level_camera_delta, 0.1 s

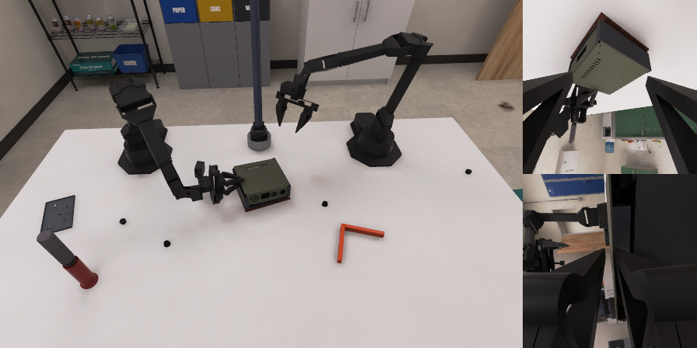R -85 722 678, 93 12 35, -12 99 -4, 8. L 80 620 839, -33 82 -46, 81 -1 -59, 66. Camera 810, -2 71 70, 100 2 0

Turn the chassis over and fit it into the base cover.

R498501500500500501499 L500500500500500500499
